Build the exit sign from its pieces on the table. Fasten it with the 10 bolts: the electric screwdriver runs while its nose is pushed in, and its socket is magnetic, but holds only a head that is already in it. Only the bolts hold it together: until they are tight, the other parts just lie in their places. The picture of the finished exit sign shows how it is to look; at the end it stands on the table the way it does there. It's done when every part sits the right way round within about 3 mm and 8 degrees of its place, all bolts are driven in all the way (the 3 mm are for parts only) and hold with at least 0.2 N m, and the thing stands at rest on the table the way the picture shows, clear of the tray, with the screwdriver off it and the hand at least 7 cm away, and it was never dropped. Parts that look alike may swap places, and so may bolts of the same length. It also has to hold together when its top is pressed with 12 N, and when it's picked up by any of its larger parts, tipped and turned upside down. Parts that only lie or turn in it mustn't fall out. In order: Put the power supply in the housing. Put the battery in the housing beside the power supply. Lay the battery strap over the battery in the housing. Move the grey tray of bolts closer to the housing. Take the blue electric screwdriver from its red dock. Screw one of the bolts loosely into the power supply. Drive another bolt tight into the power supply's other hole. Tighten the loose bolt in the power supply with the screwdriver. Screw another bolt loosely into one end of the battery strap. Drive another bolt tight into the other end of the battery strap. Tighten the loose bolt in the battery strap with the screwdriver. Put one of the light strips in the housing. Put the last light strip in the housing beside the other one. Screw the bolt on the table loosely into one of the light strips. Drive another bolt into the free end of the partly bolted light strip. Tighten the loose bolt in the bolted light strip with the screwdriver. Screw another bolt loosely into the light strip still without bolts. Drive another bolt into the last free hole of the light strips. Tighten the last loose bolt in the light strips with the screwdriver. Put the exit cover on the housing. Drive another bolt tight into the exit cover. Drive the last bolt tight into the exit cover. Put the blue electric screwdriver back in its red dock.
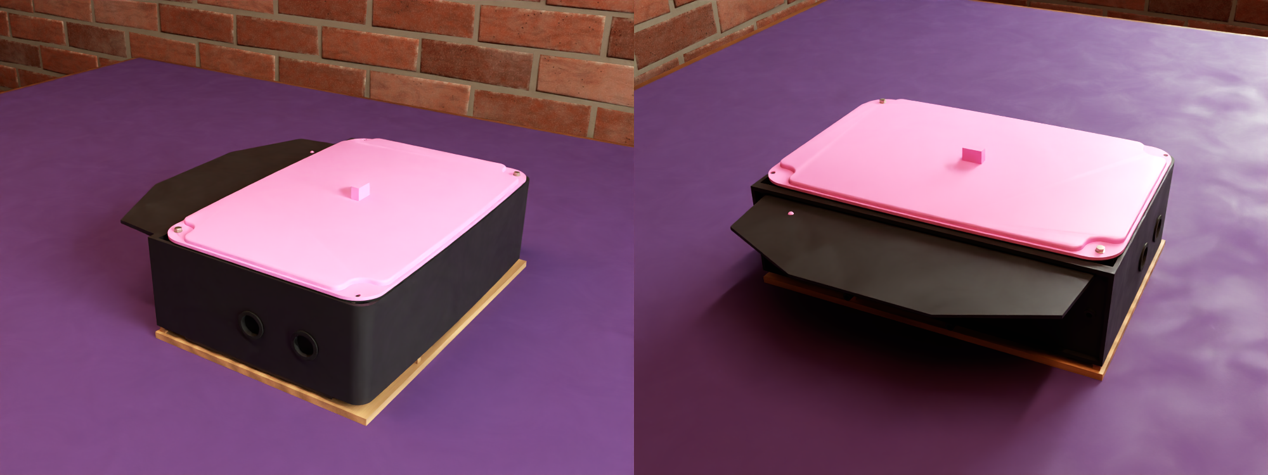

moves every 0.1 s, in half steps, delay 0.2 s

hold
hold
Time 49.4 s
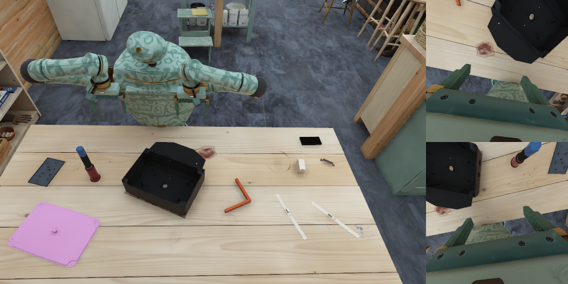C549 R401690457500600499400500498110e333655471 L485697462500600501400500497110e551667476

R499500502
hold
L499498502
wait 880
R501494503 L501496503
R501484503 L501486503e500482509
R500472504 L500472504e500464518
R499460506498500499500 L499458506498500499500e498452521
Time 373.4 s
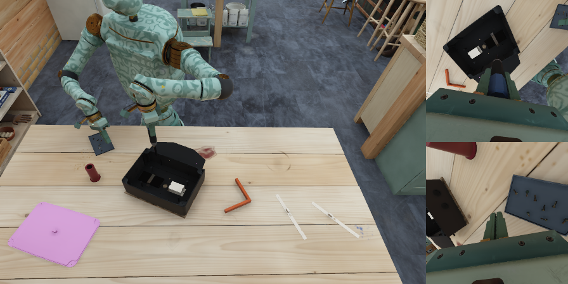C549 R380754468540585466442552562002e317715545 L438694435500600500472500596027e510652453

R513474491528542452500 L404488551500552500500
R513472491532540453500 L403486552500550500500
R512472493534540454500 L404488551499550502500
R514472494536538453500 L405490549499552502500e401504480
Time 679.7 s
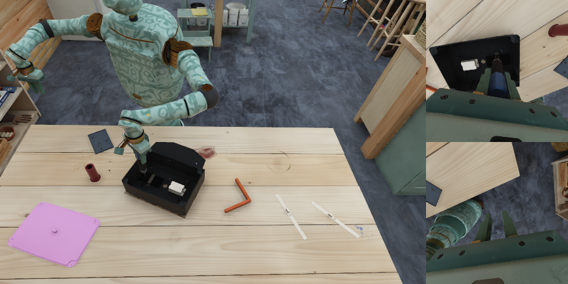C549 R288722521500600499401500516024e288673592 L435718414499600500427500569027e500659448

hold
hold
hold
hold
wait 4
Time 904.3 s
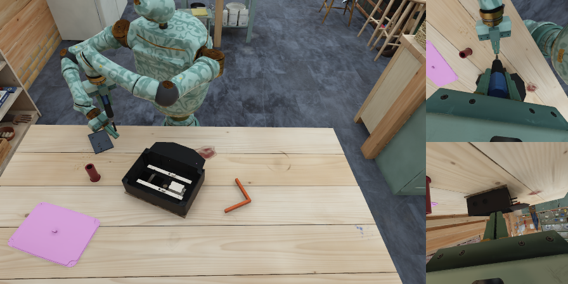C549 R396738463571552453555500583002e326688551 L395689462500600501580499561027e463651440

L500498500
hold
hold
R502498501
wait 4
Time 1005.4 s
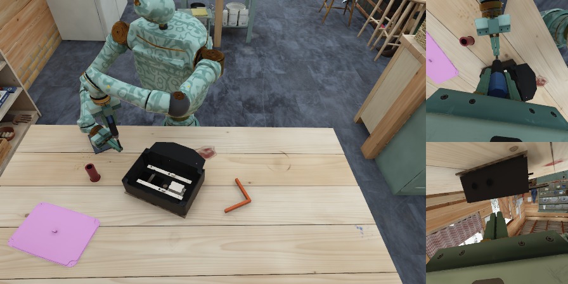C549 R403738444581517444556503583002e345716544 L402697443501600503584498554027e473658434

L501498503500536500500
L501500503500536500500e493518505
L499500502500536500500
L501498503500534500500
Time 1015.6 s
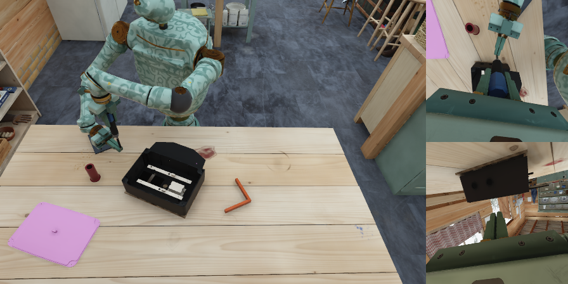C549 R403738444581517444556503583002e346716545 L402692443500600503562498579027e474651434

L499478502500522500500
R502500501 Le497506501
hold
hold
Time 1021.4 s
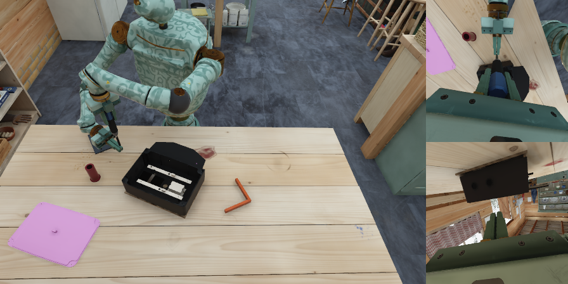C549 R404738444581517444556503583002e346716545 L403695443500600503572498570027e474655434

L500506500
L500502500500504500500
L500500500500518500500
L499498502500530500500
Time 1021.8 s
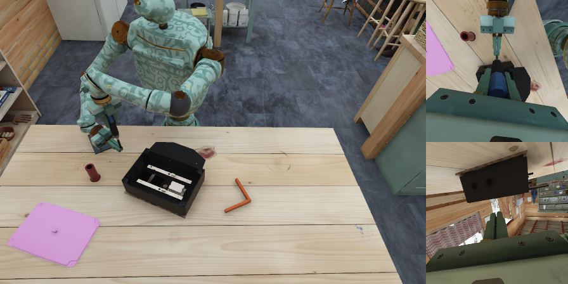C549 R403738444581517444556503583002e346716545 L403697443500600503573498569027e474657434

L499498502500536500500
L499498502499536502500
L499498502499536502500
L501498503500536500500
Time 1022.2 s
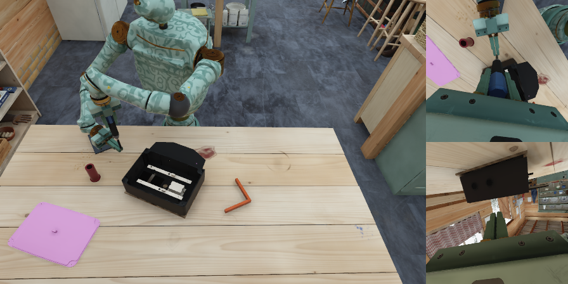C549 R403738444581517444556503583002e346715544 L402697443500600503588498548027e473659434

L501498503498536499500
L501498503498530499500
L501500503500504500500
L502500501500482500500e500502500
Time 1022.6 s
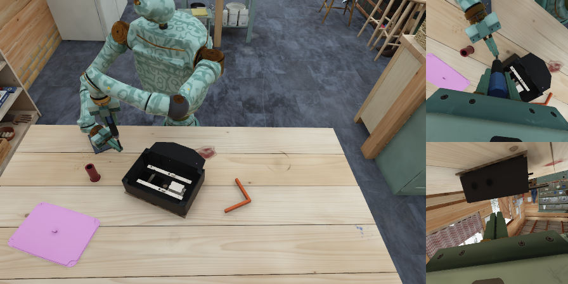C549 R404738444581517444556503583002e346716544 L402697444501600502597498524027e472661435

L502498501500484500500
hold
hold
hold
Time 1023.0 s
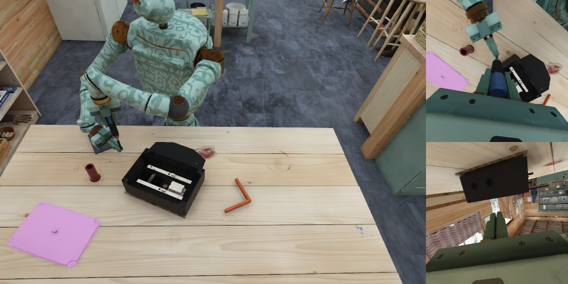C549 R403738444581517444556503583002e346715544 L402698444501600502595499532027e472662435

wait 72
R500498500500500500515
R500500500500500500507
hold
R501498503500500500495
R501498503
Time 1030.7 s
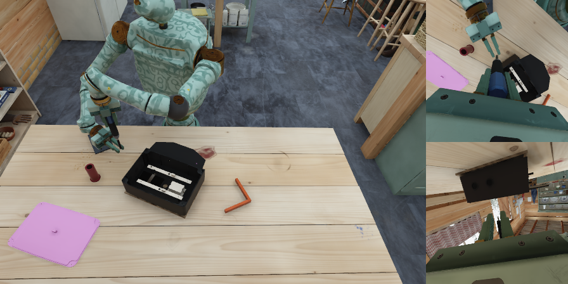C549 R403738444581517444556503583008e346716544 L402698444501600502595498533027e472662435

L500492500
L500482500
R493496505 L518482495500488500500
R482494514 L544488488500466500500
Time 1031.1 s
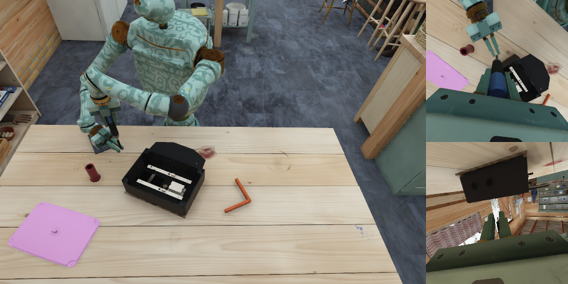C549 R403738444581517444556503583011e346716545 L402696443501600502595498532027e472660435

R472496524492496512500 L567498477500448500500
R464498533478490527503 L584510470500434500500
R466502532464482542500 L595518466501426498500
R478508527457476552496 L599520466501424498500e605500485
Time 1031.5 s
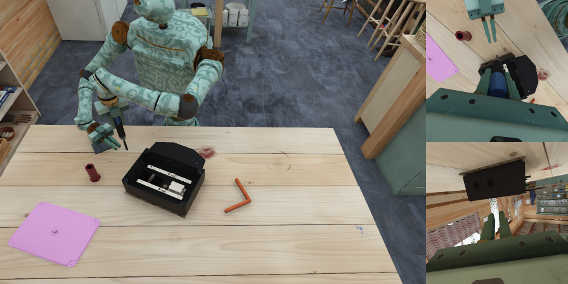C549 R397738449581521445553515584014e342713549 L415696438500600502577499564027e487657430

R487510522453470555500 L601520467501424498500
R489510522450466556496 L603520468499424497500
R488510521451464554500 L601518467498424499500
R485512522452462552500 L600518469500424500500
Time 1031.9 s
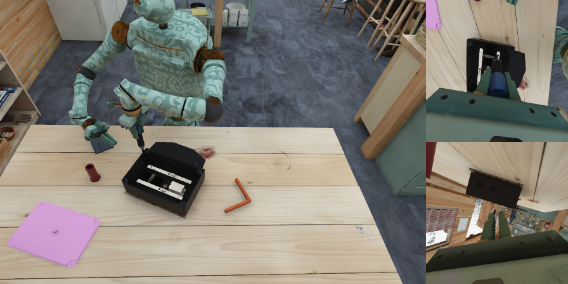C549 R393740455580539454513564576009e339711551 L440702429499600501523499597027e510657428

R487510522454458549500 L601520467500424500500
R488510521455454547500 L602520465500424500500
R487512522455452547500 L604518464498424499500
R487512522456450545500 L604516466499426497500
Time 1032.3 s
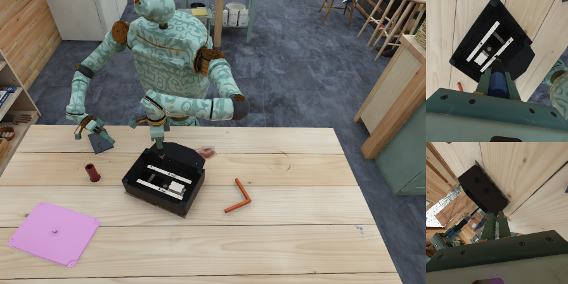C549 R390743459577552462470581550009e338709551 L459706422498600501472499596027e532657432

R484510523459446542500 L587512472500436500500
R482508522460444541500 L566510479500450500500
R484510523461442539500 L541506489498470499500
R484510523463440535500
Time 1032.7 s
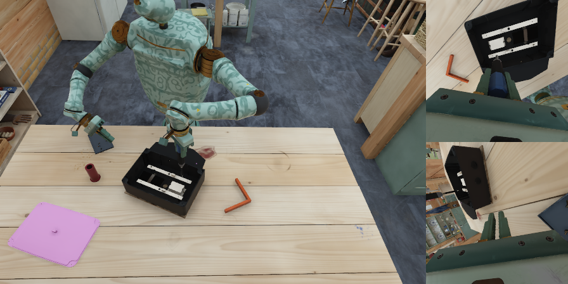C549 R386746465569567474430571497009e337707550 L480710415499600500428499570027e548658440

R485510522464436533500 L502498501500498500500
R485510522464434532500 L499498502
R485510522468432529500
R485508522472432526500
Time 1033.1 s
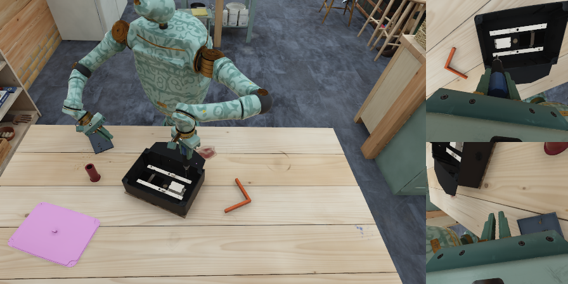C549 R383748470560579486430544444009e336706548 L481710415499600499427499568027e549658441

R483508521472430524500
R482508522473428523500
R484506523475426519500
R484506523479424516500
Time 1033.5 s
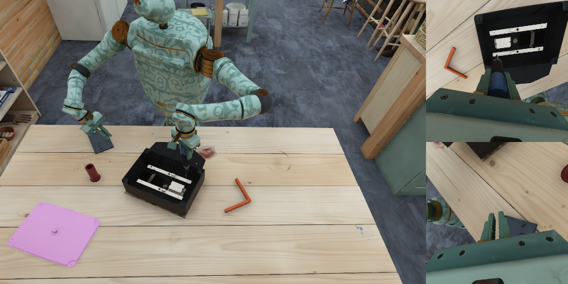C549 R378750474549587499466519408009e336704545 L481710415499600499427499568027e549658441

R484508523481424515500
R484506523484422514500
R484506523486422511500
R484506523489422508500
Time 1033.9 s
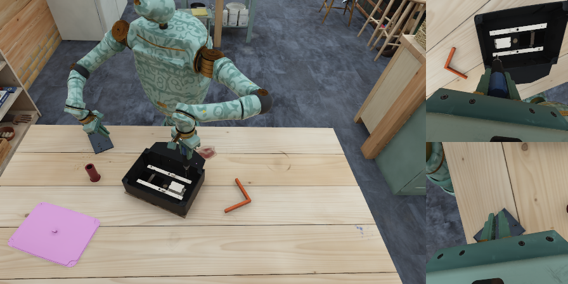C549 R375752478537592511515506401009e336703542 L481710415499600499427499568027e549658441

R482508522493420505500
R482508522495420502500
R483520521497424501500e513514491
R486538520500430500500
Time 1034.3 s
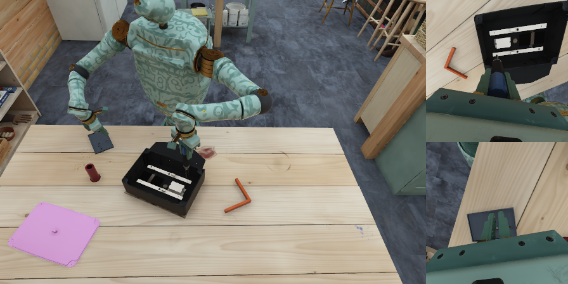C549 R372753483523594523569501428009e337703539 L481710415499600499427499568027e549658441

R489544513501452498500
R495538506500478500500
R497524501
hold
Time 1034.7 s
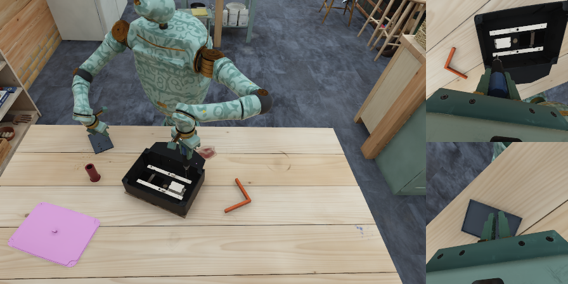C549 R369763485513594531591501458009e341708539 L481710415499600499427499568027e549658441

R502500501
hold
hold
hold
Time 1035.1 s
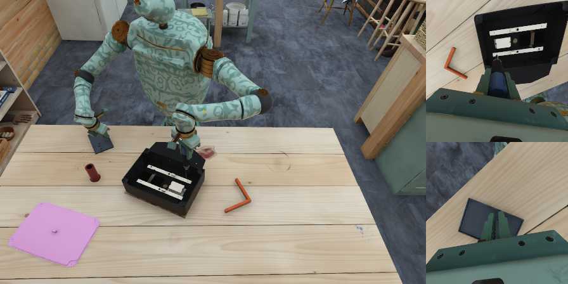C549 R369763485513594530591501458009e342709539 L481710415499600499427499568027e549658441

hold
hold
hold
hold
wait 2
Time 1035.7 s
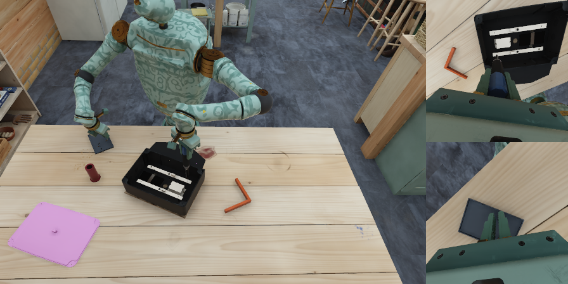C549 R369763485513594530591501457009e342709539 L481710415499600499427499568027e549658441

hold
hold
hold
hold
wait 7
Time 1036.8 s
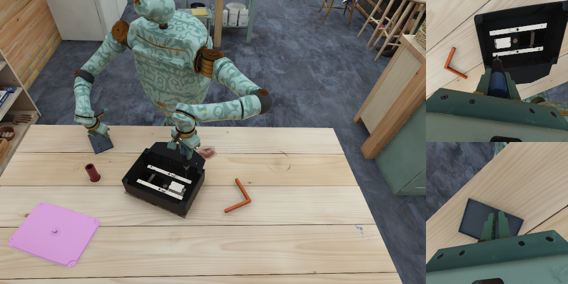C549 R369763485513594530591501457009e342709539 L481710415499600499427499568027e549658441

hold
hold
hold
hold
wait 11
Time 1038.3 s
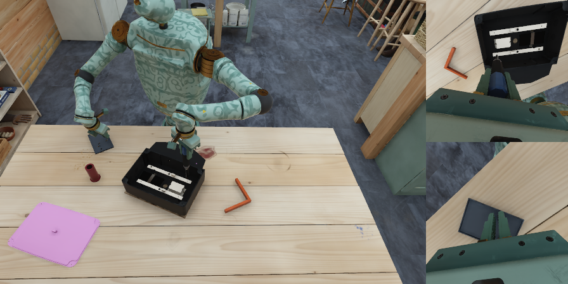C549 R369763485513594530591501457009e342709539 L481710415499600499427499568027e549658441

hold
hold
hold
hold
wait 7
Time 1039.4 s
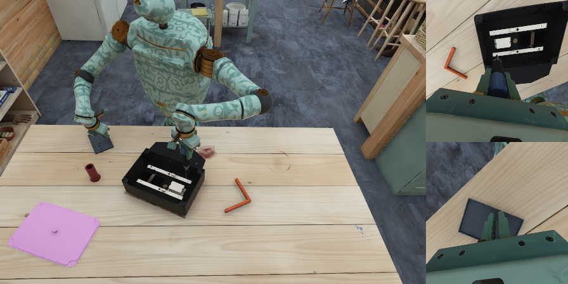C549 R369763485513594530591501457009e342709539 L481710415499600499427499568027e549658441

hold
hold
hold
hold
hold
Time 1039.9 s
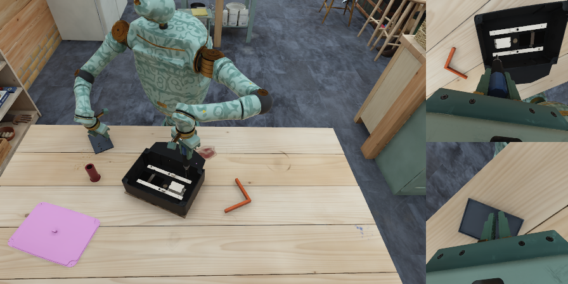C549 R369763485513594530591501457009e342709539 L481710415499600499427499568027e549658441

hold
hold
hold
hold
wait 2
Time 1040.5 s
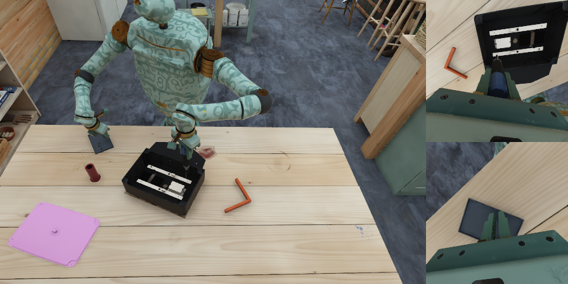C549 R369763485513594530591501457009e342709539 L481710415499600499427499568027e549658441

hold
hold
hold
hold
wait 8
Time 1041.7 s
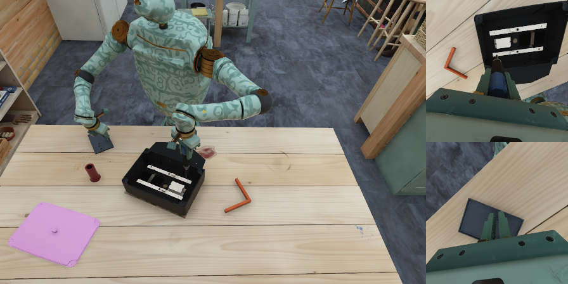C549 R369763485513594530591501457009e342709539 L481710415499600499427499568027e549658441

hold
hold
hold
hold
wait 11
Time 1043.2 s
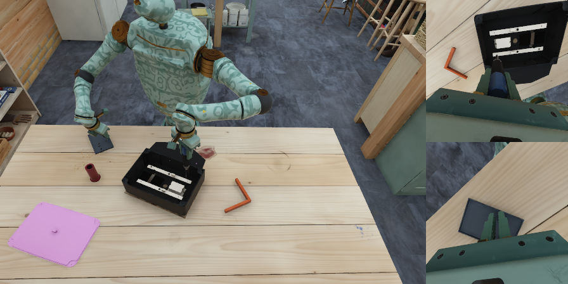C549 R369763485513594530591501457009e342709539 L481710415499600499427499568027e549658441

hold
hold
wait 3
L501500503
L501510503
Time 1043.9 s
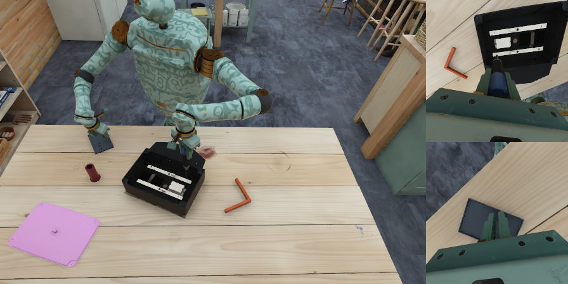C549 R369763485513594530591501457009e342709539 L481710415499600499427499568027e549658441

L503518504
L503520504
L503518504
L501512503
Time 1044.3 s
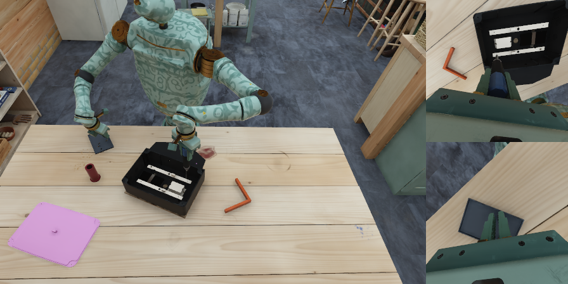C549 R369763485513594530591501457009e342709539 L481714415499600499427500568027e550659442

L502508501
L502504501
L499502502
hold
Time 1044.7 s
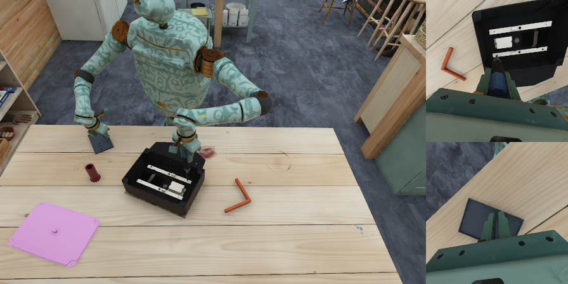C549 R369763485513594530591501457009e342709539 L482717415499600499427500568027e550660442

hold
hold
hold
hold
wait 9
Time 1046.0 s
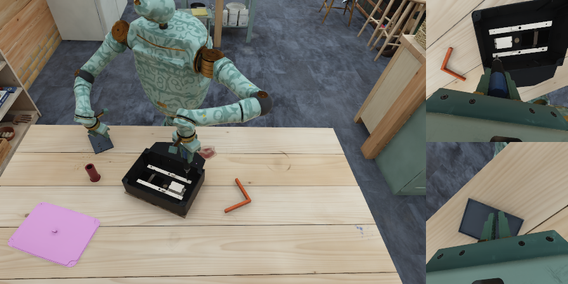C549 R369763485513594530591501457009e342709539 L481717416499600499427500568027e550660442

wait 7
L500496500
L500494500
L500492500
hold
L499500502
L499502502
L500502500
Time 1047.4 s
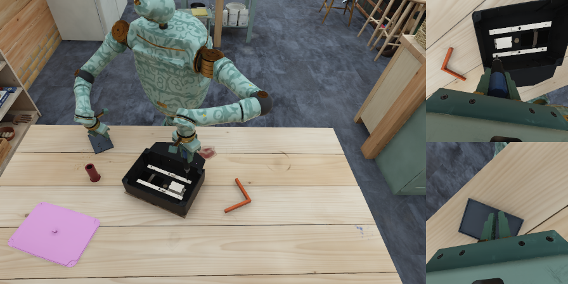C549 R369763485513594530591501457009e342709539 L481716415499600499427500568027e550660442

hold
hold
hold
hold
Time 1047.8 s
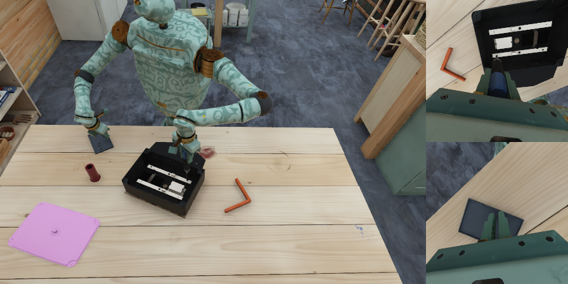C549 R369763485513594530591501457009e342709539 L481717415499600499427499568027e550660442

hold
hold
hold
hold
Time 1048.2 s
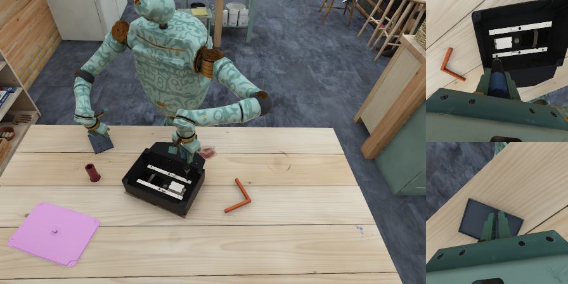C549 R369763485513594530591501457009e342709539 L481717415499600499427499568027e550660442

hold
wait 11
L501500503
L502504501
L502506501
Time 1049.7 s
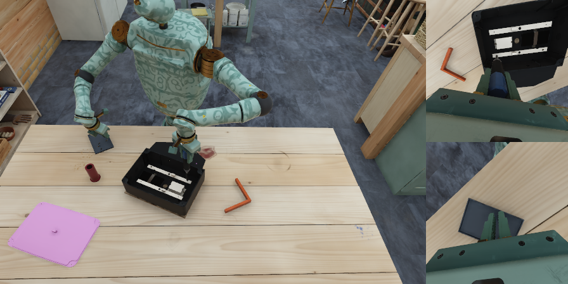C549 R369763485513594530591501457009e342709539 L481717415499600499427499568027e550660442

hold
L499500502
L498500504
L498498504
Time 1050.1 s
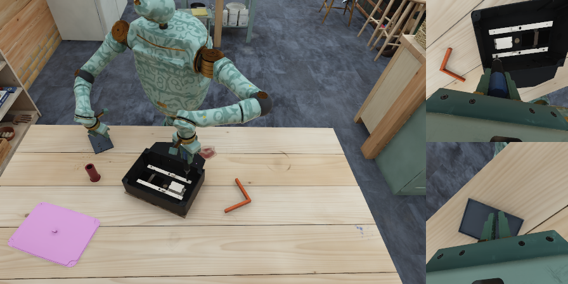C549 R369763485513594530591501457009e342709539 L481718415498600499427499568027e550661442

L496498503
hold
L499498502500500500500
hold
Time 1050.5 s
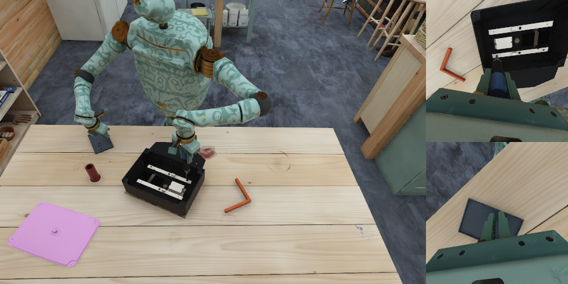C549 R369763485513594530591501457009e342709539 L481718416499600499427500568027e549661441

hold
L499498502
hold
hold
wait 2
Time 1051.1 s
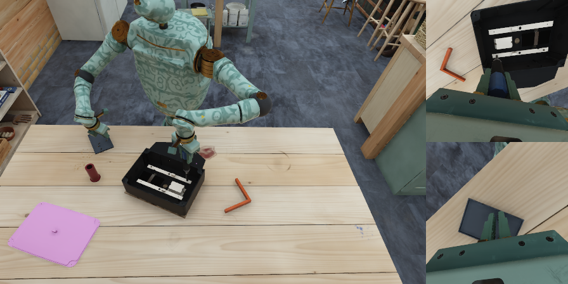C549 R369763485513594530591501457009e342709539 L481718416499600499427501568027e549661441

hold
hold
hold
hold
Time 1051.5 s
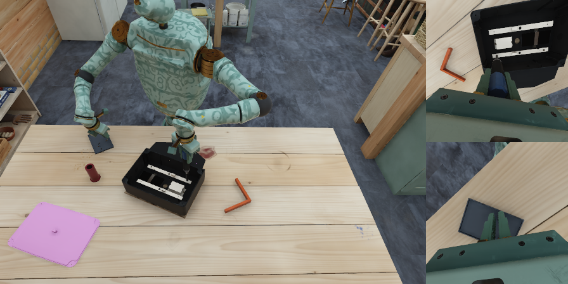C549 R369763485513594530591501457009e342709539 L481718416499600499427501568027e549661441

hold
hold
hold
hold
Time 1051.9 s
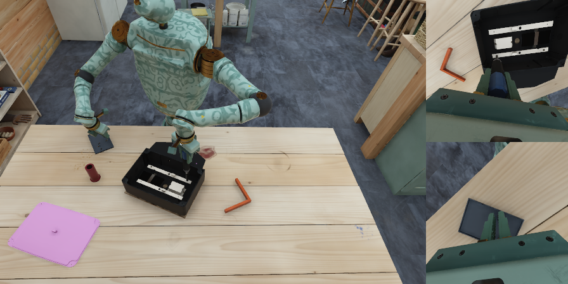C549 R369763485513594530591501457009e342709539 L481718416499600499427501568027e549661441

hold
hold
hold
hold
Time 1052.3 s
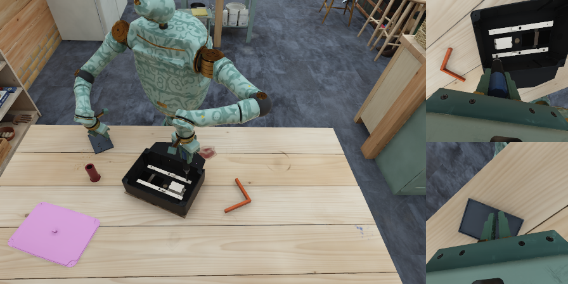C549 R369763485513594530591501457009e342709539 L481718416499600499427501568027e549661441

hold
L499500502
L502502501
L502506501
L502508501
L502510501
